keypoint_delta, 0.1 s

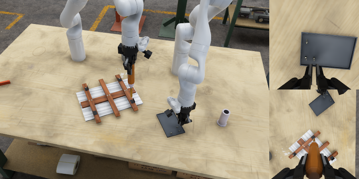R -15 747 880, 1 100 0, -32 0 -95, 30. L 230 965 737, 0 100 0, -39 0 92, 8. Camera 1014, 0 71 70, 100 0 0

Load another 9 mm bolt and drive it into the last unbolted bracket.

R500508504489499473509500531 L500500500499500505502500496
